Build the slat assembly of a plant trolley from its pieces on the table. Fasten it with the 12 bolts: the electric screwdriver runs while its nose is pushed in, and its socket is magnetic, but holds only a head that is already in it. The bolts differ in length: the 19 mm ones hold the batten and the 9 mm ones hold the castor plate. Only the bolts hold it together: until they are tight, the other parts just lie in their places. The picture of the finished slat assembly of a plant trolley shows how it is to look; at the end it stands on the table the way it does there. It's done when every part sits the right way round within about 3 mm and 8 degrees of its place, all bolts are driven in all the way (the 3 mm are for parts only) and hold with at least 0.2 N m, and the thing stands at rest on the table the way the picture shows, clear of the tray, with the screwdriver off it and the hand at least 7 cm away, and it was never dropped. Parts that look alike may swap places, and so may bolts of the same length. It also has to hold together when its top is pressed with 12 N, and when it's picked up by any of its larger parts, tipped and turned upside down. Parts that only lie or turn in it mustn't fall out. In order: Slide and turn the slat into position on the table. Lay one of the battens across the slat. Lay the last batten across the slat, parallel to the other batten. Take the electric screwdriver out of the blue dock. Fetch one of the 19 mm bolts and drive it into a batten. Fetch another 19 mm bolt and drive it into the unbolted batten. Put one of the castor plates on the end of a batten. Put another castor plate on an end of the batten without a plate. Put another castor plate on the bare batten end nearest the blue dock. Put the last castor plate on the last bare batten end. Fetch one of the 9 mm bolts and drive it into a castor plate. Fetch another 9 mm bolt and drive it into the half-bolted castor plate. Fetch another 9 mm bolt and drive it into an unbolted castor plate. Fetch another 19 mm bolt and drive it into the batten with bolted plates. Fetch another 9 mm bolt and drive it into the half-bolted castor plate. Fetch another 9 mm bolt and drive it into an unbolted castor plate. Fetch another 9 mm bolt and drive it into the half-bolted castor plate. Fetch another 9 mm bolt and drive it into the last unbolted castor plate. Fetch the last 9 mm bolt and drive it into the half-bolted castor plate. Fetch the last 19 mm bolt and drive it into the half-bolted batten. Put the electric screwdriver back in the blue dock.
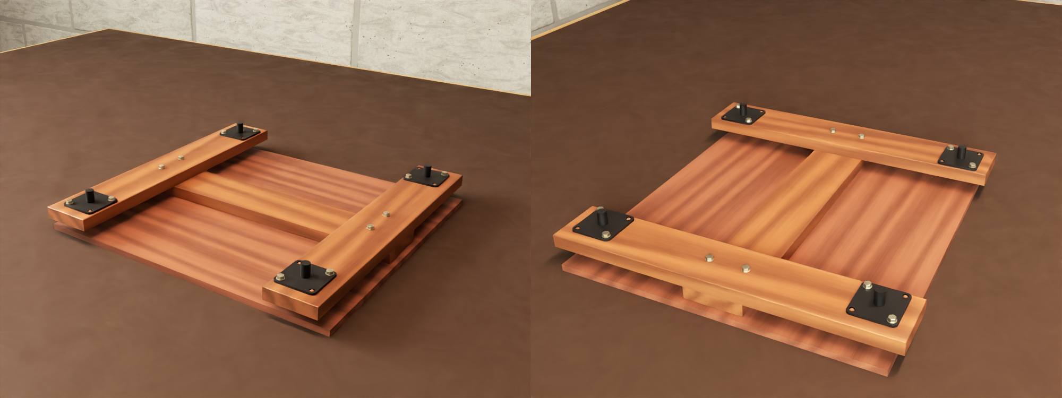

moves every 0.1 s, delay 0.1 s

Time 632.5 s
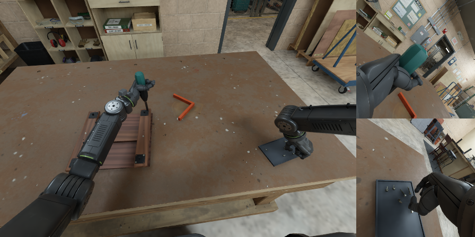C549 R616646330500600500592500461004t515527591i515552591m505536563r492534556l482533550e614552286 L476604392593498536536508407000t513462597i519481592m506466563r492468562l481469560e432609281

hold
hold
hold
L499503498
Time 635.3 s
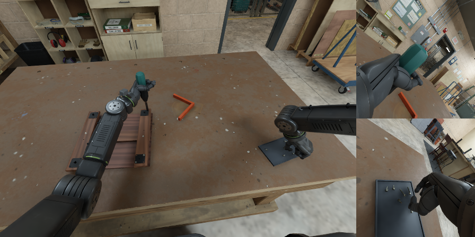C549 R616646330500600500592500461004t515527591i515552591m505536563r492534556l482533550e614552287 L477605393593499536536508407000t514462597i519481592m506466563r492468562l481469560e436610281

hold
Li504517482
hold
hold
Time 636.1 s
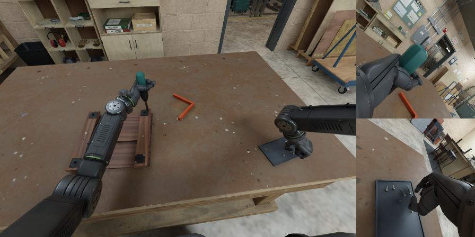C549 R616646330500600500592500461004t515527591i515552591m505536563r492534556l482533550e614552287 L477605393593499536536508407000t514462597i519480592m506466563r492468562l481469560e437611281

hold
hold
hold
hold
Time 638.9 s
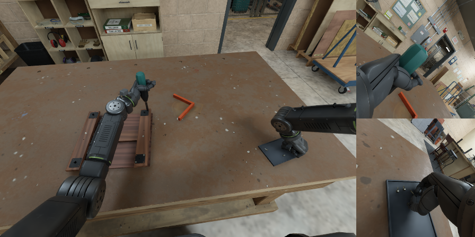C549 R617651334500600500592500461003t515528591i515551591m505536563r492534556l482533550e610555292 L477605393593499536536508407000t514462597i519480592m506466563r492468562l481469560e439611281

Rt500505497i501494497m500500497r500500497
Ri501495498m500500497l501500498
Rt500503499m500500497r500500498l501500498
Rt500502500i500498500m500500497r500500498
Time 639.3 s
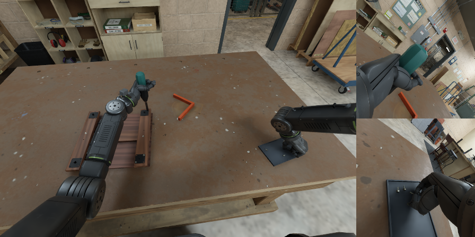C549 R617652334500600500592500461000t515533588i516545589m505536559r492534553l482533548e610555291 L477605393593499536536508407000t514462597i519480592m506466563r492468562l481469560e439611281

Rt500502500i500498500r500500498l500500498 Li503516484
Rt500503500i500497500m500500497r500500498l500500498
Rt500503499r500500498
Rt500501500i500499500m500500497r500500498l500500498 Li504517482
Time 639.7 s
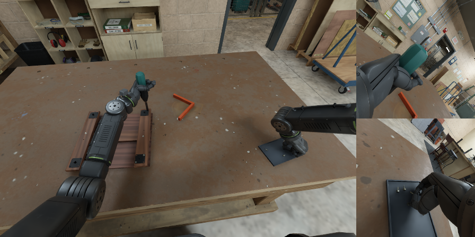C549 R617651334500600500592500461000t515533589i516545590m506536556r492534551l483533545e610555291 L477605393593499536536508407000t513462597i518480593m506466563r492468562l481469560e439611281

Rt500502500i500498499m500501498r500501498l500501499
Rt501503499i501497498
Ri501496498m500501499l500501499
Rt501504499r500501499l500501499
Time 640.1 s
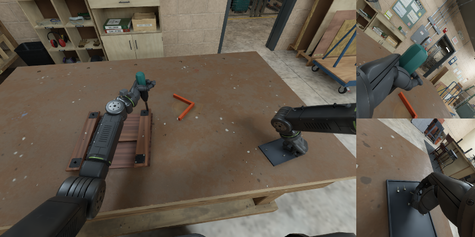C549 R617651334500600500592500461000t515533589i516545591m506537554r492534549l482534544e610555291 L477605393593499536536508407000t514462597i519480592m506466563r492468562l481469560e439611281

Li503516483
R499501500
Rt500504498r499501499l500501499
R499500500
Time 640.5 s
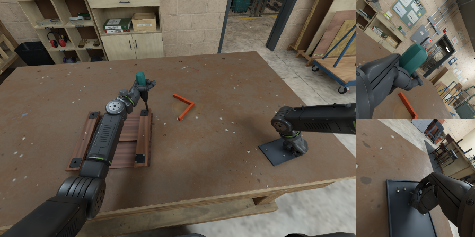C549 R617651334500600500592500461000t515534589i516545591m506538553r492535548l482534543e610555291 L477605393593499536536508407000t514462597i519480592m506466563r492468562l481469560e439611281

hold
Ri501495497
Li503516484
Lt508484492
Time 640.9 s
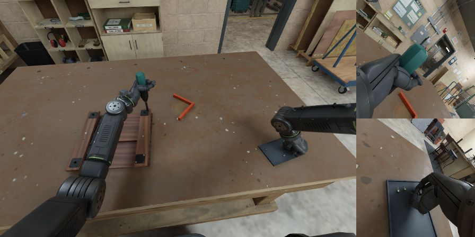C549 R617651334500600500592500461000t515534589i517545591m506538553r491536547l482535542e610555291 L477605393593499536536508407000t514462597i519481592m506466563r492468562l481469560e439611281

hold
Lt508484493i504517482
Re510520486 Lt508485494
Rt501503499i500496498
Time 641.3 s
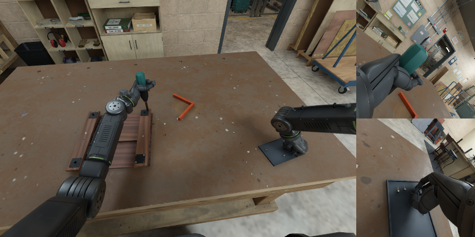C549 R617651334500600500592500461000t515534589i517545591m506538553r491536547l482535542e610555291 L477605393593499536536508407000t514461597i518480593m506466563r492468562l481469560e439611281

R501498499
R501496499t501502499i500497498l500500501 Lt507484493
R500494500m500500501r500500501e501496499 Li503516483
R499491500i500497498l500499501
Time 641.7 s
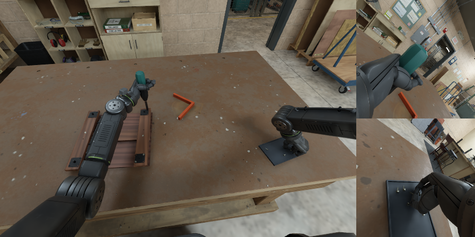C549 R617650334500600500592500461000t515533589i517545591m506538553r491536547l482535543e613559288 L477604393593499536536508407000t514462597i519480592m506466563r492468562l481469560e439611281

R499489500t500502500i500498499l501499501e499489502 Lt508484493
R499487499m500500501r500500501l501499501 Le506501499
R499485499m500500501e499486501
R500485499m500500502l500500501 Le504503499
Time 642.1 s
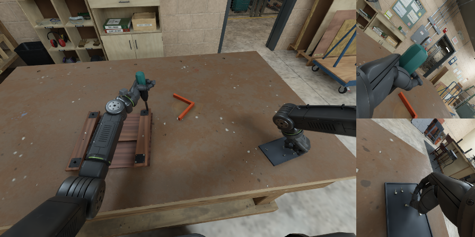C549 R617647334500600500592500461000t515533590i516545591m506538554r491536549l482534544e613557287 L477604393593499536536508407000t514462597i519480592m506466563r492468562l481469560e439611281

R499488499i500497499r500499501e499487502 Li503516484
Le501507500
L498505499
Li504517482
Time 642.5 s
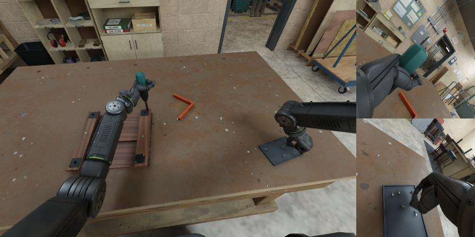C549 R617644334500600500592500461000t515533590i516544591m506538556r491535550l482534545e614553287 L477604393593499536536508407000t514462597i518480593m506466563r492468562l481469560e439611281

hold
Rt500503499 L498504498
hold
hold
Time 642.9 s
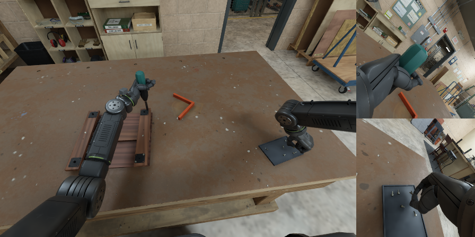C549 R617643334500600500592500461000t515533590i516544591m506537556r491535550l482534545e614553287 L477604393593499536536507407000t514462597i519480592m506466563r492468562l481469560e439611281

Rl501500501 Li503516483
hold
hold
hold
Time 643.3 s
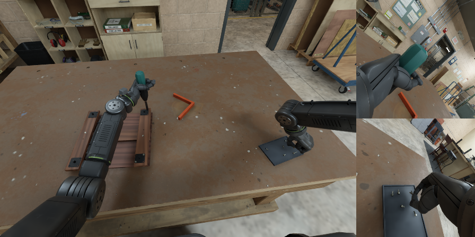C549 R617643334500600500592500461000t515533591i516544591m506537556r491535550l482534545e614553287 L477604393593499536536508407000t514462597i519480592m506466563r492468562l481469560e439611281

hold
L499505498
Li503516484
hold
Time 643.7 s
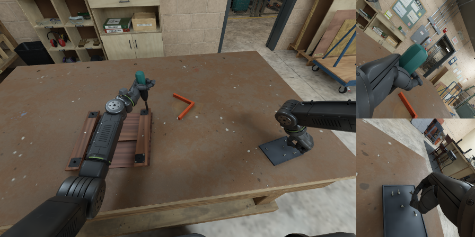C549 R617643334500600500592500461000t515533591i516544591m506537556r491535550l482534545e614553287 L477604393593499536536508407000t514462597i519481592m506466563r492468562l481469560e439611281

hold
Li504517482
hold
hold
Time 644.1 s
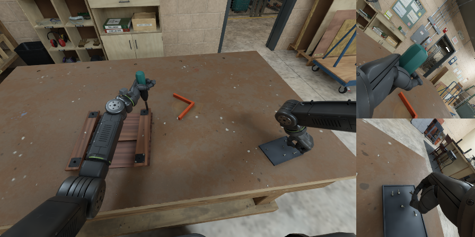C549 R617643334500600500592500461000t515533591i516544591m506537556r491535550l482534545e614553287 L477604393593499536536508407000t514462597i518480593m506466563r492468562l481469560e439611281

hold
hold
Li503516483
hold
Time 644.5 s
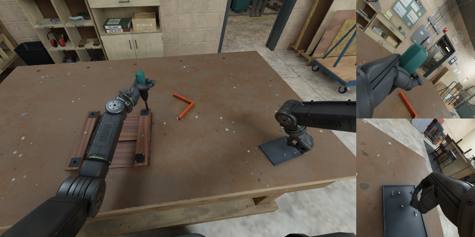C549 R617643334500600500592500461000t515533591i516544591m506537556r491535550l482534545e614553287 L477604393593499536536508407000t514462597i519480592m506466563r492468562l481469560e439611281

hold
hold
hold
hold
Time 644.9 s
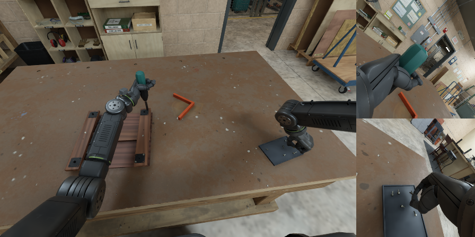C549 R617643334500600500592500461000t515533591i516544591m506537556r491535550l482534545e614553287 L477604393593499536536508407000t514462597i519480592m506466563r492468562l481469560e439611281

hold
Li503516484
hold
Ri501497498
